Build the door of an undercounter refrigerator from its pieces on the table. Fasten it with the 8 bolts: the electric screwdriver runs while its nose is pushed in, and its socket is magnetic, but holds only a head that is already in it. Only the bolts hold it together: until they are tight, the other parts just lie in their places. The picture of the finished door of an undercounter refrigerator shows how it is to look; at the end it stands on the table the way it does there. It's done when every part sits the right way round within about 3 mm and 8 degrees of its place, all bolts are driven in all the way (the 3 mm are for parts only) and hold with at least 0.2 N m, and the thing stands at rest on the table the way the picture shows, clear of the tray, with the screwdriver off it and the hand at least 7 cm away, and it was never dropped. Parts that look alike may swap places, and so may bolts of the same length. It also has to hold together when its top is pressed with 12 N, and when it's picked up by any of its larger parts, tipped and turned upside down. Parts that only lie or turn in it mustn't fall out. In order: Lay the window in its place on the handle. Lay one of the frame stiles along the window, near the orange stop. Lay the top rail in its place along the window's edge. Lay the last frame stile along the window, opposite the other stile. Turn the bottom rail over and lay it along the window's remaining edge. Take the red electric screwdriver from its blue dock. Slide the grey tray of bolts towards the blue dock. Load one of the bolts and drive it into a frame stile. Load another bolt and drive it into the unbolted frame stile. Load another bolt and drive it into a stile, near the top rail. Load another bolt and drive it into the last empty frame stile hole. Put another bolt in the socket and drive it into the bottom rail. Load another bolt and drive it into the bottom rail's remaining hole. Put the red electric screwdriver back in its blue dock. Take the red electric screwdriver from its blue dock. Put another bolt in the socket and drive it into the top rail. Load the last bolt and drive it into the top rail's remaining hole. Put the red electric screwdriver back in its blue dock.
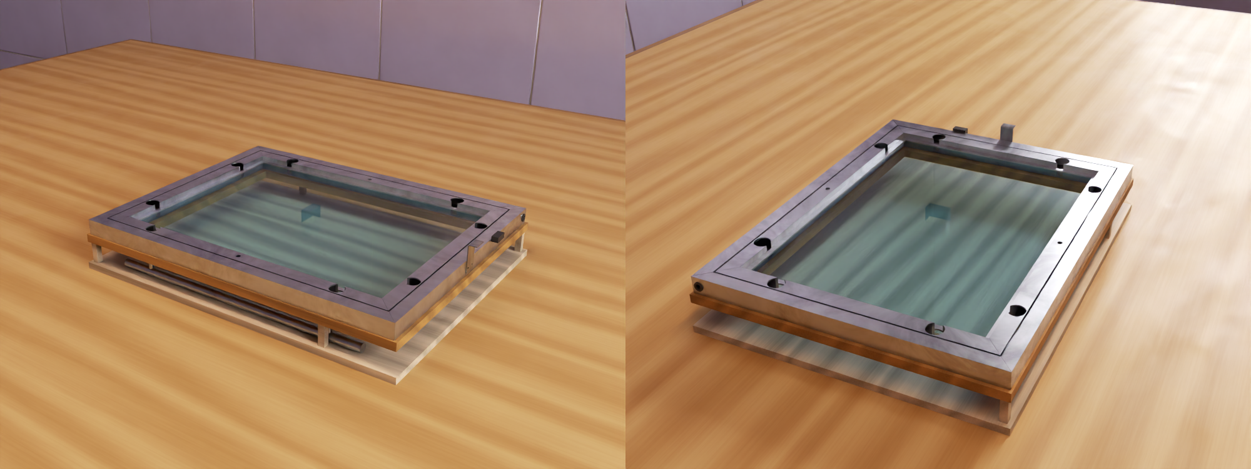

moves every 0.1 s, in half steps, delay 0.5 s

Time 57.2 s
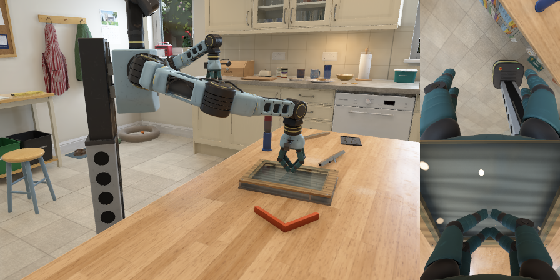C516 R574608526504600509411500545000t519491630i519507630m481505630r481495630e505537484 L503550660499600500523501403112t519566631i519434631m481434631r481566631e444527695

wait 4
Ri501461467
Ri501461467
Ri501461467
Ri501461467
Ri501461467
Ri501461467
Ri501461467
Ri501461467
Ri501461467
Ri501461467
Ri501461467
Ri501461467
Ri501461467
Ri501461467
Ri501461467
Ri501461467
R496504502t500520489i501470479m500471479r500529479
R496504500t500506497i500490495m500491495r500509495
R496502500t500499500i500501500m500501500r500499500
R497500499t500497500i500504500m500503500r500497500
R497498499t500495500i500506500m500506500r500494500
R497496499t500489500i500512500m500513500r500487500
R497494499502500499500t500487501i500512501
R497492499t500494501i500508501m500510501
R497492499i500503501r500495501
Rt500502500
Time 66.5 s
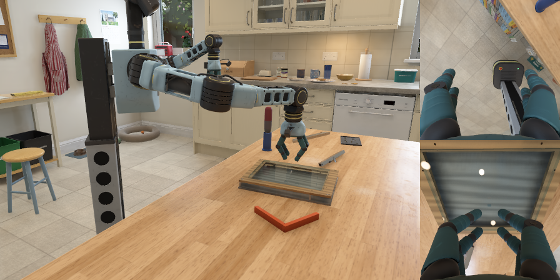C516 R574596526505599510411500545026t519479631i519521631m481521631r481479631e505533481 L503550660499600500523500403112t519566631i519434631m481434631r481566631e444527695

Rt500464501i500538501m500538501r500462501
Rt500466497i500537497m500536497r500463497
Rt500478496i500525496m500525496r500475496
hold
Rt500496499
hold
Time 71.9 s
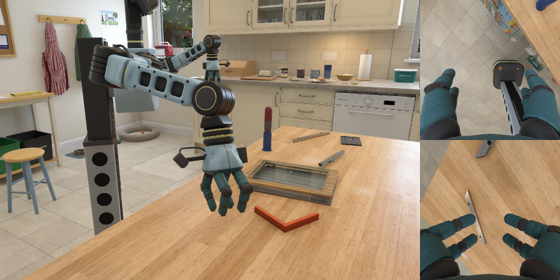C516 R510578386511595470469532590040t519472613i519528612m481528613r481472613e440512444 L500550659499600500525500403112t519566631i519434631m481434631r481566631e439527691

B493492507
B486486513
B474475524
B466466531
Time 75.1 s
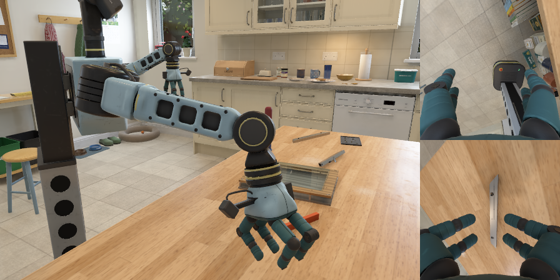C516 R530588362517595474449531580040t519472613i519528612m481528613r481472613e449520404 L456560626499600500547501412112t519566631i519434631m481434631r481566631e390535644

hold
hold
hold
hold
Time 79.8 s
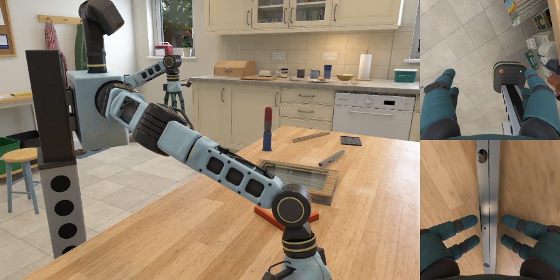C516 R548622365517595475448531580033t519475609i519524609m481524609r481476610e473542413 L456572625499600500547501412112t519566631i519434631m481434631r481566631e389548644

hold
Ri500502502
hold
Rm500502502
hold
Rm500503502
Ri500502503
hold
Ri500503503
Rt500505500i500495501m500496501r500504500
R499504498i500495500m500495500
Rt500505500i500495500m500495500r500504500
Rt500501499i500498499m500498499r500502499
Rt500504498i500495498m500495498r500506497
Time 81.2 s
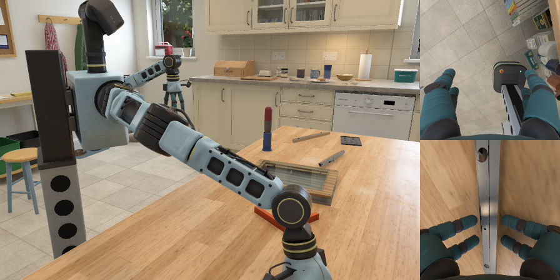C516 R548622365517595474448531580033t519475609i519524609m481524609r481475610e474542414 L456572626499600500547500412112t519566631i519434631m481434631r481566631e389548644

Rt500506496i500491495m500492495r500510494
Rt500508496i500489494m500490494r500511494
R498500501t500504498i500493496m500493496r500507497
Rt500504499i500494497m500495498
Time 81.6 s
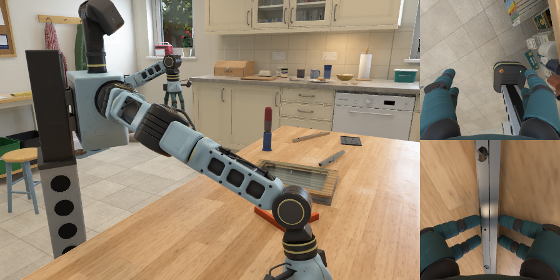C516 R548622364517595474448531580023t519480609i519519609m481520609r481479609e475543414 L456572626499600500547501412112t519566631i519434631m481434631r481566631e389548644

Ri500493497m500494498r500507497
Rt500505498i500493496m500494497r500508496
Rt500505497i500492495m500493496
Rr500508495
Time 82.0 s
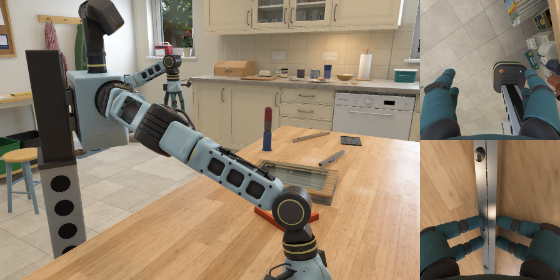C516 R548622364517595474448531580016t519484607i519515607m481515606r481484607e474543414 L456572626499600500547501412112t519566631i519434631m481434631r481566631e389548644

hold
hold
hold
hold
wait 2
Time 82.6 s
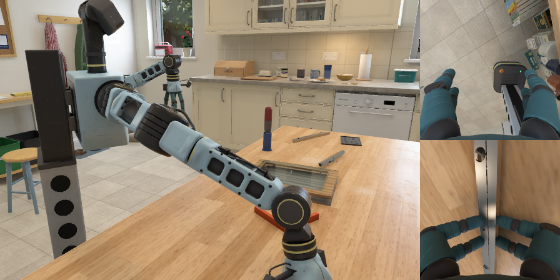C516 R548622364518595474448531580015t519484607i519515608m481515607r481484607e475543414 L456572626499600500547500412112t519566631i519434631m481434631r481566631e389548644

hold
hold
hold
hold
hold
hold
hold
hold
Rm500493496
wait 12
Rr500509495
hold
hold
hold
hold
hold
R500500500
R500494500
R500480500
R499460503r500509494
R497440504m500493497
R497428504
R498428510500494500500i500493496m500494497
R502434523499488498500
R505446542499480498500
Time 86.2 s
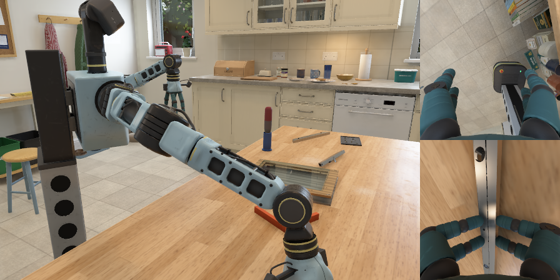C516 R548621364517595474448531580015t519484607i519515608m481515607r481484608e474542413 L456572625499600500547501412112t519566631i519434631m481434631r481566631e389548644

R508460556499474498500
R507474568499468498500
R507484570499466498500e475500490
R507490573500466500500 Le500500500
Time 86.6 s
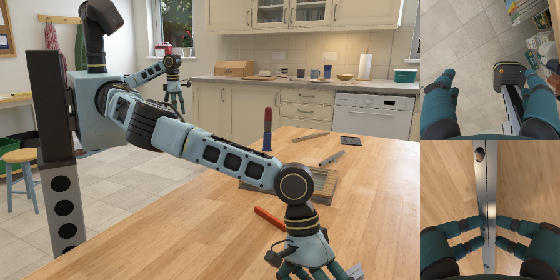C516 R548610365518595475447531579015t519484607i519515607m481515607r481484608e470540411 L456572625499600500547501412112t519566631i519434631m481434631r481566631e389548644

R507492574500466500500e484504494
R507490574500466500500i500493497 Le498496501
R507492574499466498500r500509493
R509490573501466497500
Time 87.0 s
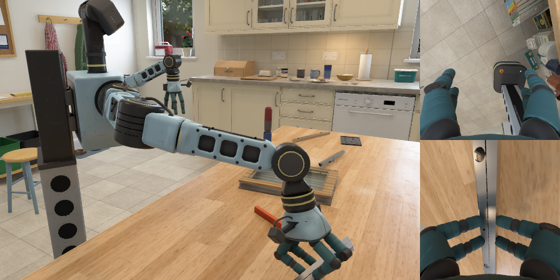C516 R550603375523595477436533569015t519484607i519515607m481515607r481484608e464537408 L456572625499600500547501412112t519566631i519434631m481434631r481566631e389548644

R510492571501466497500
R510494571502466499500e500508500
R510494571500466500500
R510494571500466500500
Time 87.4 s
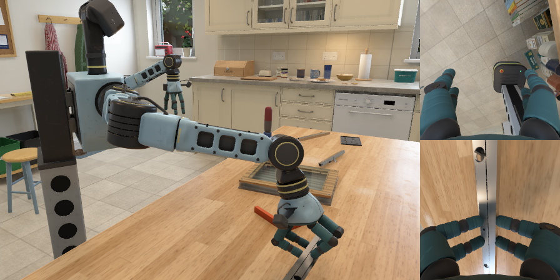C516 R552602388527594481423533554015t519484607i519515607m481515607r481484608e461537407 L456572625499600500547501412112t519566631i519434631m481434631r481566631e390549644

R511494573501466497500
R509494573501466497500
R508494572501466497500
R508494572502466499500
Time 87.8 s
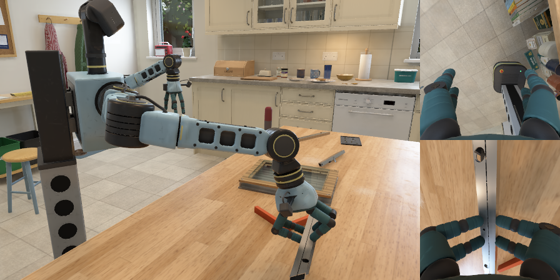C516 R554601400531594487414534538015t519484607i519515607m481515607r481484608e460537406 L456572625499600500547501412112t519566631i519434631m481434631r481566631e389548644

R508494572502466499500
R508496572502466499500
R508498572499466498500
R508498572499466498500
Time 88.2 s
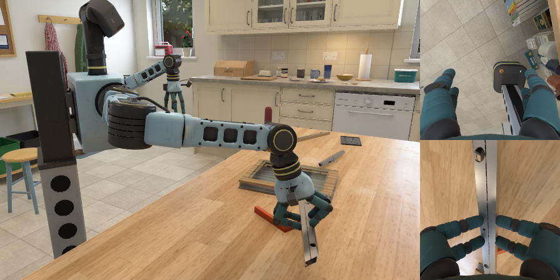C516 R556600413534594493408535520015t519484607i519515607m481515607r481484608e461538407 L456572625499600500547501412112t519566631i519434631m481434631r481566631e390549644

R511498573501466497500i500494497
R511496573501466497500
R509498573501466497500
R508498572502466499500
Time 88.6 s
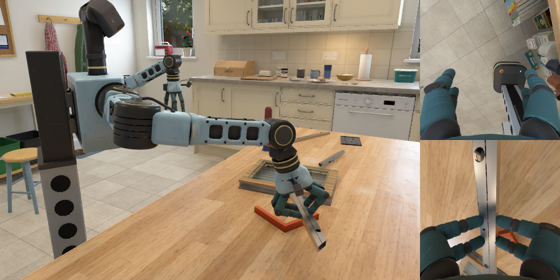C516 R558600425535594500406535501015t519484607i519515607m481515607r481484608e463538408 L456572625499600500547501412112t519566631i519434631m481434631r481566631e390549644

R508500572502466499500
R510502571502468499500r500509492
R510502571501468497500e534500519
R510504571501466497500
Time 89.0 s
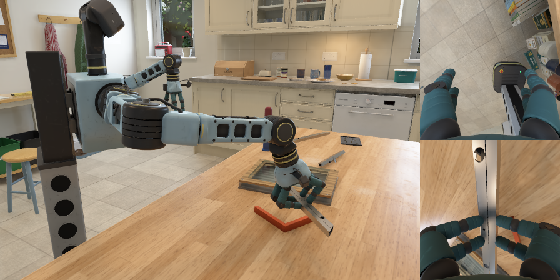C516 R560600438536593507409536482015t519484607i519515607m481515607r481484608e467539409 L456572625499600500547501412112t519566631i519434631m481434631r481566631e390549644

R512504570501466497500
R512506570502466499500
R512504570502466499500e538504528
R512506570502466499500 Le502502499
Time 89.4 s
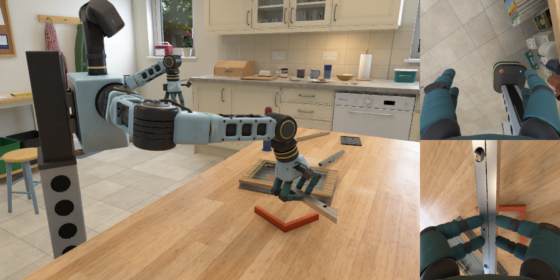C516 R562600451534593515414537464015t519484607i519515607m481515607r481484608e471540412 L456572625499600500547501412112t519566631i519434631m481434631r481566631e390549644

R511506568501466497500e537500531
R509506569501468497500 Le504506498
R509504569501468497500
R508506572504466498500
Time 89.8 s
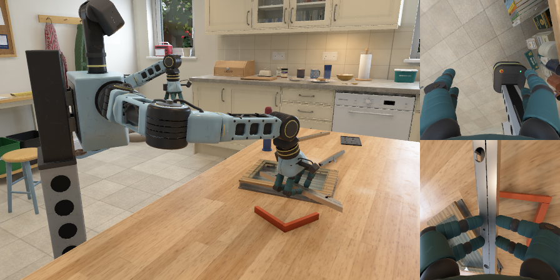C516 R564601463531593522423538448015t519484607i519515608m481515607r481484607e477540416 L456572625499600500547501412112t519566631i519434631m481434631r481566631e389548644

R509506573504466498500e539504543
R510508571502468499500 Le503502501
R510506566501470497500e537502544
R507506555501474497500
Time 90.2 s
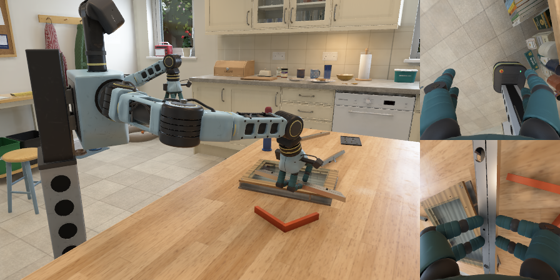C516 R566603475526592528436538434015t519484607i519515608m481515607r481484607e484541421 L456572626499600500547501412112t519566631i519434631m481434631r481566631e389548644

R504498536501482497500
R501500520 L497500499
Rt500505496
hold
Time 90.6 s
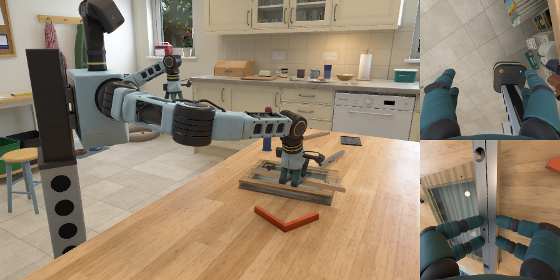C516 R568604487520592534450540423015t519484607i519515608m481515607r481484607e490543428 L456572626499600500547501412112t519566631i519434631m481434631r481566631e389548644

hold
R497498499
hold
hold
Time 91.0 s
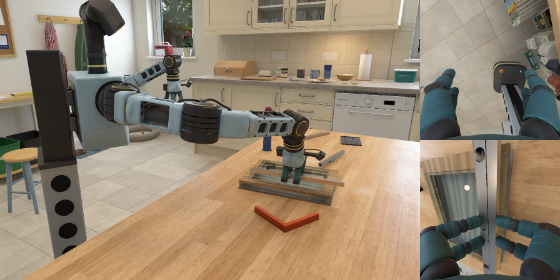C516 R569605494518591536458540418015t519484607i519515608m481515607r481484607e494543433 L456572626499600500547501412112t519566631i519434631m481434631r481566631e389549644

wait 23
Rt500505497i500494498
R496498502
R492500502
R483504506i500494497
R470510508
R463514511499500503500
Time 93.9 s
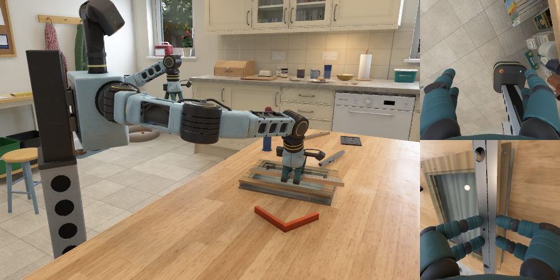C516 R569605494518591536458540419015t519484607i519515608m481515607r481484607e494543433 L456572626499600500547501412112t519566631i519434631m481434631r481566631e389549644

R459518511
R465520510
R474524506
R486522503
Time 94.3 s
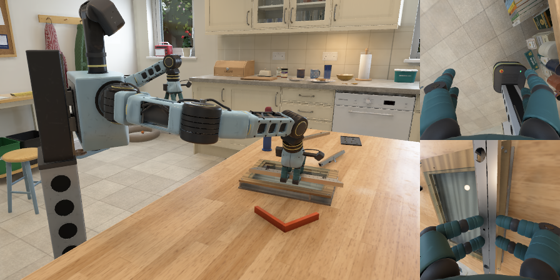C516 R568605494518591536458540418015t519484607i519515608m481515607r481484607e494543432 L456572626499600500547501412112t519566631i519434631m481434631r481566631e389549644

R493518499
R496510500
R497504499
hold
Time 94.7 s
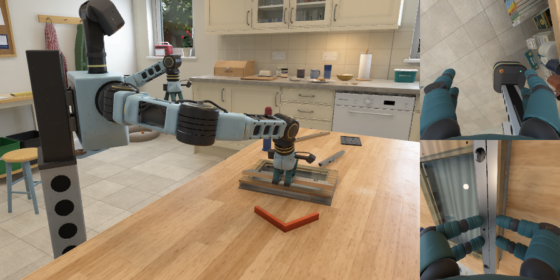C516 R562609496517592536458540418015t519484607i519515608m481515607r481484607e492543430 L456572626499600500547501412112t519566631i519434631m481434631r481566631e389549644

hold
hold
R498498501
hold
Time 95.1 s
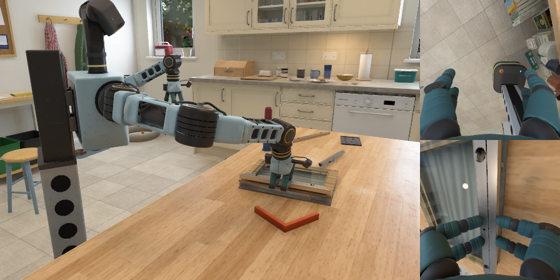C516 R560612496517592536458539418015t519484607i519515608m481515607r481484607e492544430 L456572626499600500547501412112t519566631i519434631m481434631r481566631e389549644

hold
hold
hold
hold
hold
Ri500493496
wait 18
R498500501498502501500
R495500503497504499500
R495502504
R495502504497502499500
R499504503
R499504503
R499504503
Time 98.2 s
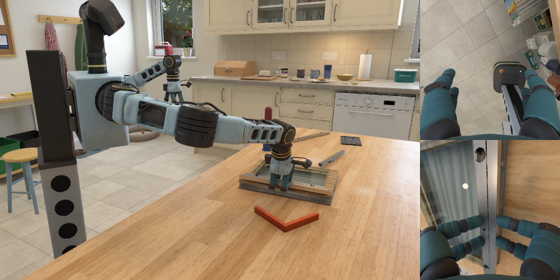C516 R560612497516592536458539418015t519484607i519515608m481515607r481484607e492544430 L456572626499600500547501412112t519566631i519434631m481434631r481566631e389549644

R499502503
R499502503
hold
R500502504
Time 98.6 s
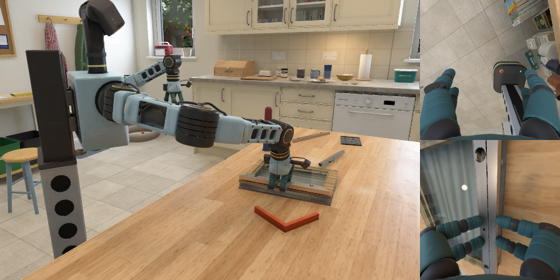C516 R560613497517592534457538418015t519484607i519515608m481515607r481484607e492544430 L456572626499600500547501412112t519566631i519434631m481434631r481566631e389549644

hold
R502502504
R501502502
R500502500
R499502498
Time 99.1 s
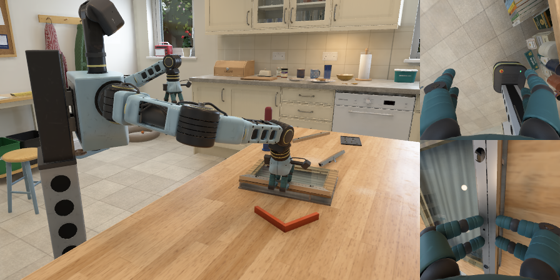C516 R560614498517593534456538418014t519484607i519515608m481515607r481484607e493545431 L456572626499600500547501412112t519566631i519434631m481434631r481566631e389549644

R498502496
hold
R498504496
hold
